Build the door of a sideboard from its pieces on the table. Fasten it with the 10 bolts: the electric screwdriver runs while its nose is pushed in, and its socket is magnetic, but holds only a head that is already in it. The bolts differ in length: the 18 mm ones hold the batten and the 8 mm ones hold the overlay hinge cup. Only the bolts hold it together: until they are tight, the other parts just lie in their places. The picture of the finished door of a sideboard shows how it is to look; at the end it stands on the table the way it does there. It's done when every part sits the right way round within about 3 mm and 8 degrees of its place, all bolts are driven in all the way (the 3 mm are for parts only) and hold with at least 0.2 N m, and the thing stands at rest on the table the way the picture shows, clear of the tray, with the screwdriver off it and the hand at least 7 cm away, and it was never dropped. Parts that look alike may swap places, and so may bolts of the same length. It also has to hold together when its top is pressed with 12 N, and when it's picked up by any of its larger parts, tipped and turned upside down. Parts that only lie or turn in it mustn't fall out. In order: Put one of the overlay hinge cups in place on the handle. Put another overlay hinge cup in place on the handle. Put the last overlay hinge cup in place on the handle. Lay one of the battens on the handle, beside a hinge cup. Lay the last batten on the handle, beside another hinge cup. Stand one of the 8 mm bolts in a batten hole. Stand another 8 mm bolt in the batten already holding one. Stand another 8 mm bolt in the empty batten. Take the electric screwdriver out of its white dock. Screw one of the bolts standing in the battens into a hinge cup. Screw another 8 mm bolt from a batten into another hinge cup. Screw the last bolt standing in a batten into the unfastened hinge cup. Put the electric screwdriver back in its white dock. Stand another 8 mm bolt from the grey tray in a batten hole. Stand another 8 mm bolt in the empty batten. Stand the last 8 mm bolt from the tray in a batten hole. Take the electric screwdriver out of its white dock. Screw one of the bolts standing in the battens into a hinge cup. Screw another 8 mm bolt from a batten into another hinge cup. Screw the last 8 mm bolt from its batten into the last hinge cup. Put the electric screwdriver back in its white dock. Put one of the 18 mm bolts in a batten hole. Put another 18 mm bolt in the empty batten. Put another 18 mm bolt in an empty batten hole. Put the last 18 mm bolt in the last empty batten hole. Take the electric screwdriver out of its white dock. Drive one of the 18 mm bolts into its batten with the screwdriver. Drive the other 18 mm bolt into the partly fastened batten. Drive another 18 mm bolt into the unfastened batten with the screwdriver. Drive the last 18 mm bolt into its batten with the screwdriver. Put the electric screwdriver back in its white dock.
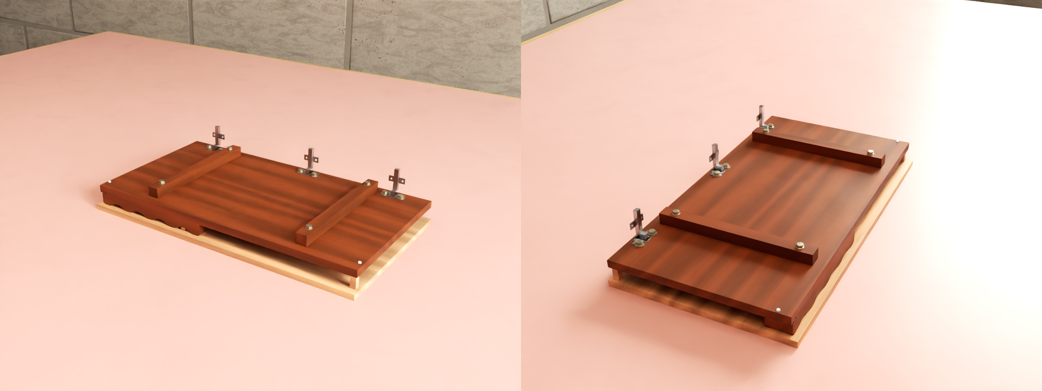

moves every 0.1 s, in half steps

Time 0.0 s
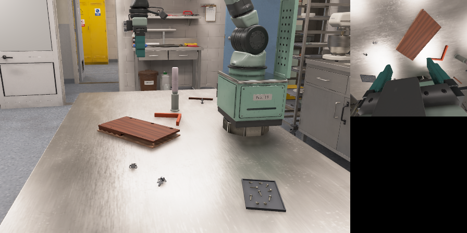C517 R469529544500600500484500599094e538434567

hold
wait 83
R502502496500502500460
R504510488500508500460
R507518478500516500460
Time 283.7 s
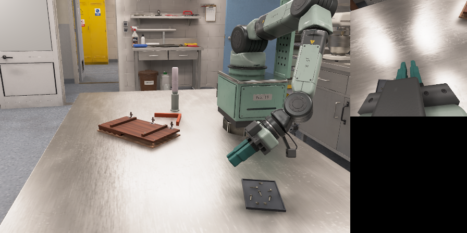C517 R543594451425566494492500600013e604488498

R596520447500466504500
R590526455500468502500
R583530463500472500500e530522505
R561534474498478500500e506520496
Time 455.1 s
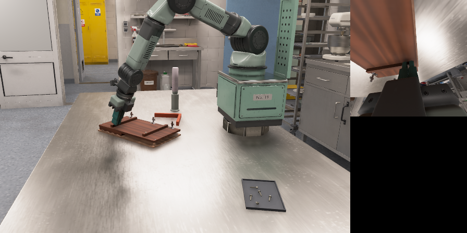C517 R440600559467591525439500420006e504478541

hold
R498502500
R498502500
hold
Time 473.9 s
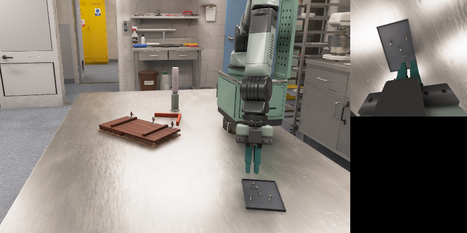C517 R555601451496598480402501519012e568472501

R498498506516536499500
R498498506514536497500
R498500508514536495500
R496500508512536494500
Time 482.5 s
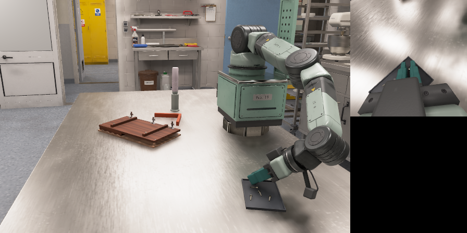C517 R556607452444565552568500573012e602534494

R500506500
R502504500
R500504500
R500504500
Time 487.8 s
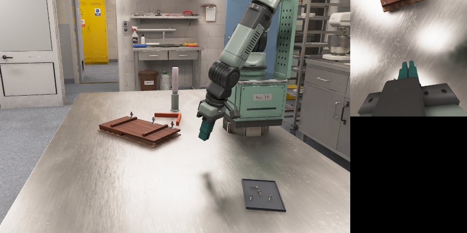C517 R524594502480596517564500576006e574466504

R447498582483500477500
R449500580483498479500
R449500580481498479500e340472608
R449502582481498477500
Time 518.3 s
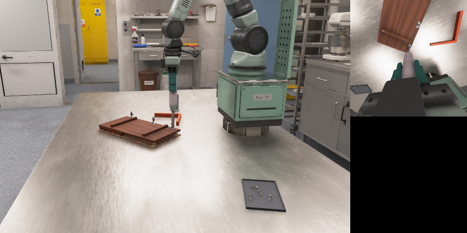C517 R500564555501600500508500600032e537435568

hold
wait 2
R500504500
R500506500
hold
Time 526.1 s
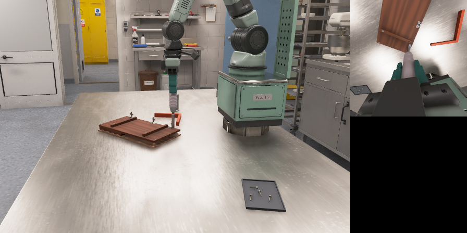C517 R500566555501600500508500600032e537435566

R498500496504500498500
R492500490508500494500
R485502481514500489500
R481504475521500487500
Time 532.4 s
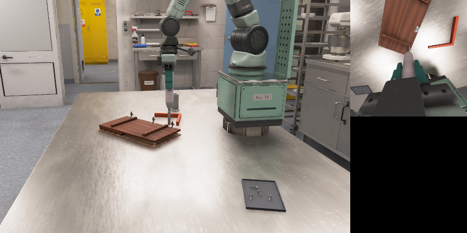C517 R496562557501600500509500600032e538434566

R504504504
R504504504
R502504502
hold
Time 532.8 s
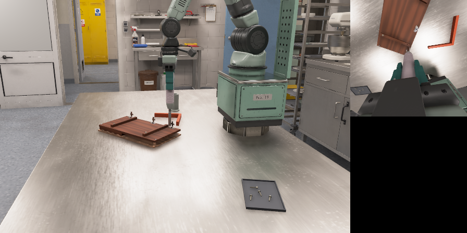C517 R497563558501600500509500600032e538435566

R500502500
R500502500
R500502500
hold
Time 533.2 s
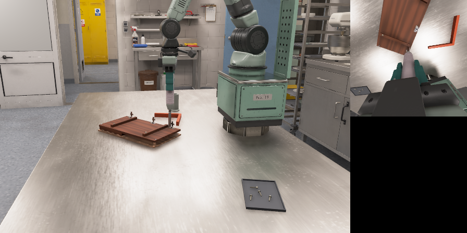C517 R497564558501600500509500600032e537435566

R500500500
R500502500
hold
hold
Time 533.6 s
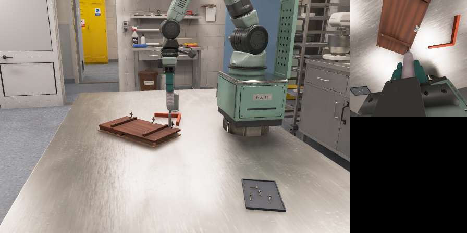C517 R497565558501600500508500600032e536435566

R500500500
hold
R500502500
R500496500
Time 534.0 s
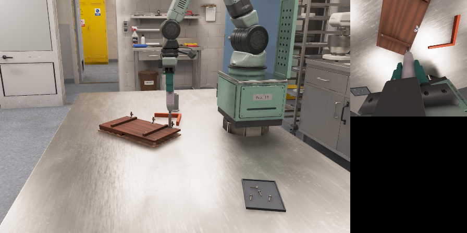C517 R497565558501600500509500600032e536436565

hold
hold
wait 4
R500502500
R500508500
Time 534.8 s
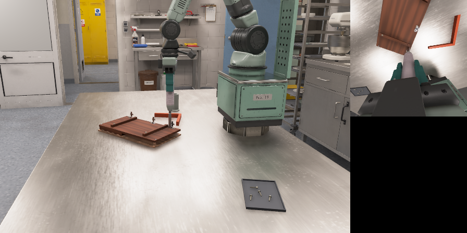C517 R497565558501600500509500600032e536436565

R500514500
R500512500
hold
R500504500
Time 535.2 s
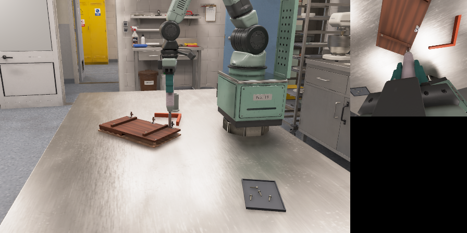C517 R496566558501600500508500600032e535436565

hold
hold
hold
hold
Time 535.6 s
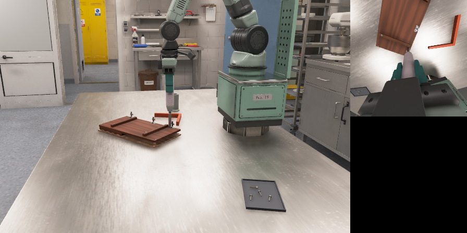C517 R496566558501600500508499600032e535436565

hold
hold
hold
hold
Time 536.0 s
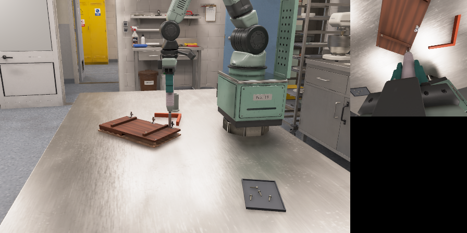C517 R496566558501600500509500600032e535436565

hold
hold
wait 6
R500504500
R500500502
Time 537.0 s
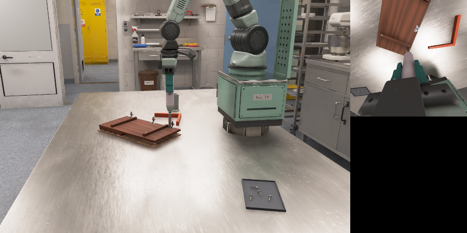C517 R496566558501600500508500600032e535436565

R498498498502500498500
R494498492506500496500
R489502484512500492500
R483504477516500489500
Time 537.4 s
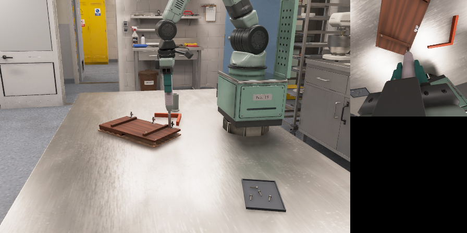C517 R495565556506600506508493599032e535437562

R479504473521500485500
R477506469523500485500
R477508469523500485500
R477510469521500485500
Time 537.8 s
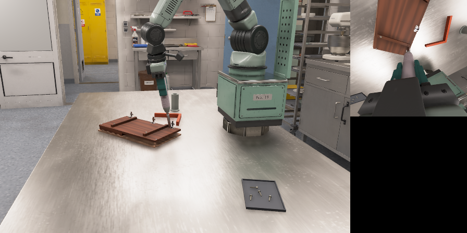C517 R490566550518596522507476597032e529444550

R479510473519500487500
R483510475516500489500
R489506484510498492500
R494500490
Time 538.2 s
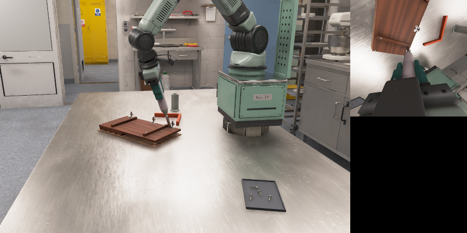C517 R487568546526591532504465594032e524453542

R498496496500500500500
R498494496
hold
R500496500
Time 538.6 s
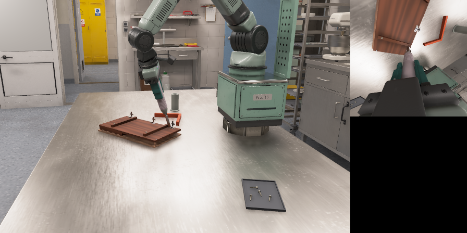C517 R487567545525591532504466594032e524453542

hold
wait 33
R500494500
R500488502498500502500
R506480510494500506500
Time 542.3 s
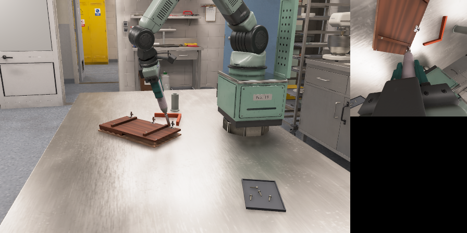C517 R487566545524592531505467594032e524452543

R513474519488500510500
R506466512484500511500
R488458494486500511500
R467458475486500511500
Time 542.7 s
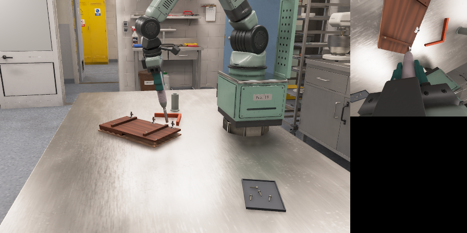C517 R487559546517596521507477597032e530444550

R449468460479500515500
R442482458477502517500
R443492460477500517500
R453504466481500513500
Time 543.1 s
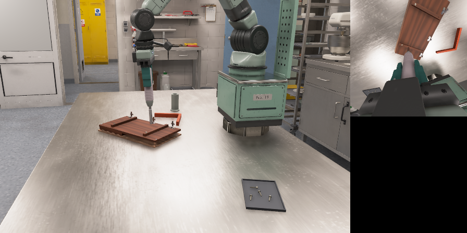C517 R475556538505600506509494599032e530443553

R465514475486500511500
R479518483492500508500
R490514492496498504500
R498508498
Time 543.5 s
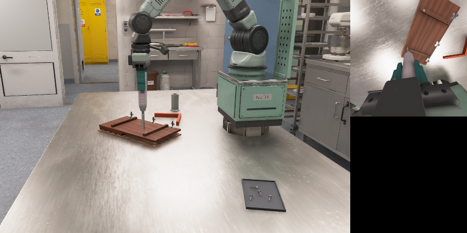C517 R471559535501600500508500600032e527444554

hold
R500500500
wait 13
R502498500
R506500498
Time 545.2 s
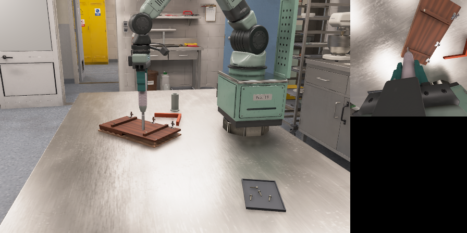C517 R472560535501600500508500600032e527445554

R510500498
R512500498
R512502498
R510502498
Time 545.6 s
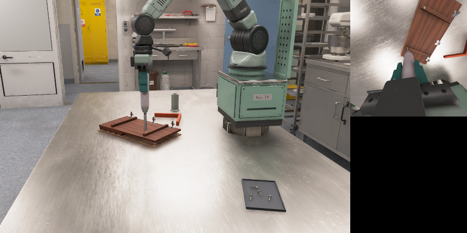C517 R474560535501600500508500600032e528444553

R506502498
R502502500
R500502500
hold
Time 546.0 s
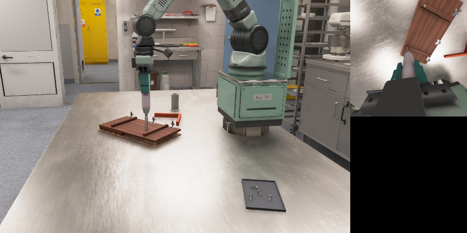C517 R475561534501600500508500600032e528444553

R498500500
hold
R500502500
hold
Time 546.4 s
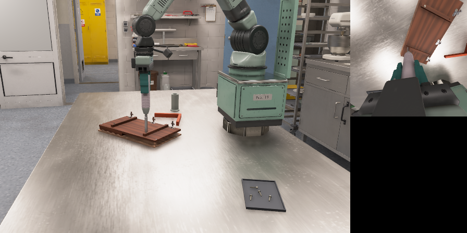C517 R474562534501600500508500600032e527444553

hold
R500500500
hold
R500498500
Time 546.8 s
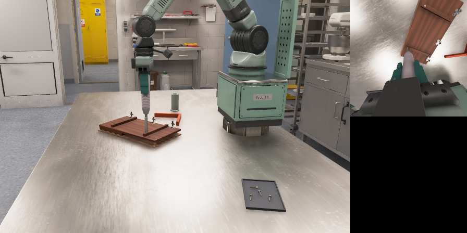C517 R474562534501600500508500600032e527444553

hold
hold
hold
hold
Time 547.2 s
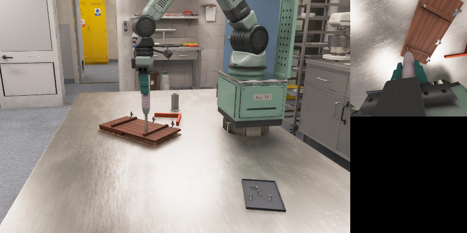C517 R474562534501600500508500600032e527444553

hold
hold
R500500500
R500504500
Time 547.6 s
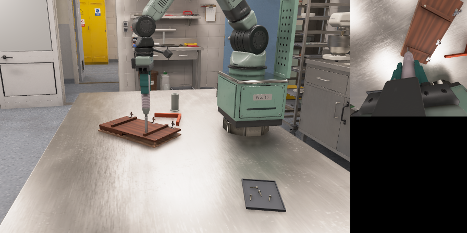C517 R474562534501600500508500600032e527444553

R500506500
R500508500
R500508500
hold
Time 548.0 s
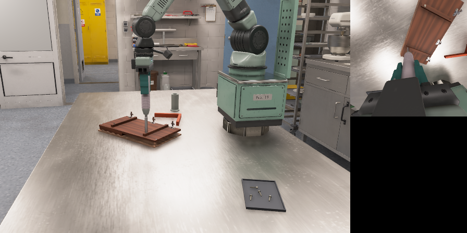C517 R474562534501600500508499600032e527445553

hold
hold
hold
R500502500
R500500500
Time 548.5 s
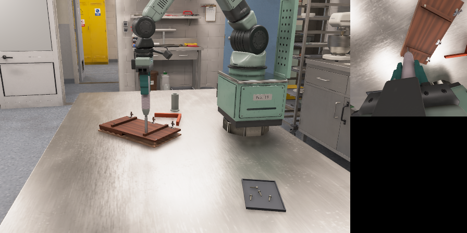C517 R474563534501600501508499600032e527445553

hold
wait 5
R500496500
R502488500
R500478500
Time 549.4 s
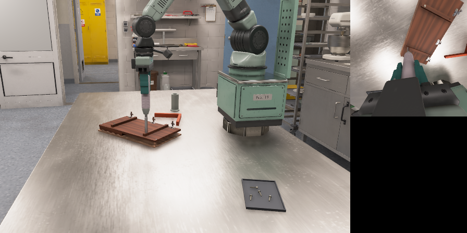C517 R474562534501600500508500600032e528444553

R500474500
R500474500
R500474500
R500478510
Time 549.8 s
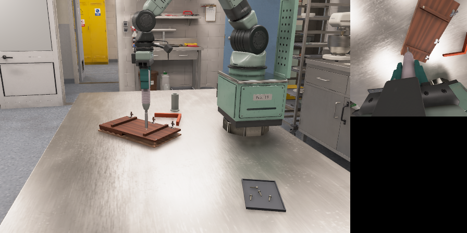C517 R474557535501600500508500600032e530442554

R503484526
R506490548
R508494566
R507496580
